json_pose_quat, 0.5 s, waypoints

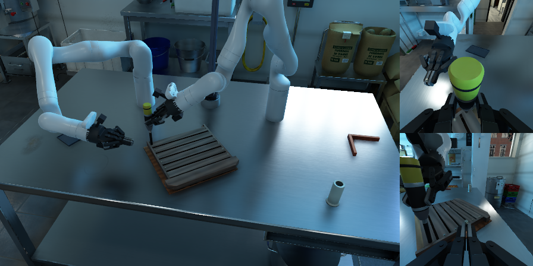R 521 -242 127, 0 99 -15, 100 0 0, 2. L 419 -171 170, 7 -81 -58, -100 -8 -1, 31. Camera 1415 218 914, -78 -15 -61, -19 98 0
{"right": {"position": [0.521, -0.242, 0.127], "rotation": [0.459, -0.538, -0.537, -0.461], "gripper": 0.002}, "left": {"position": [0.419, -0.171, 0.170], "rotation": [0.307, 0.653, -0.604, 0.338], "gripper": 0.031}}

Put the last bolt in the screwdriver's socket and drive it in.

{"right": {"position": [0.520, -0.242, 0.127], "rotation": [0.459, -0.539, -0.535, -0.460], "gripper": 0.000}, "left": {"position": [0.419, -0.170, 0.175], "gripper": 0.000}}
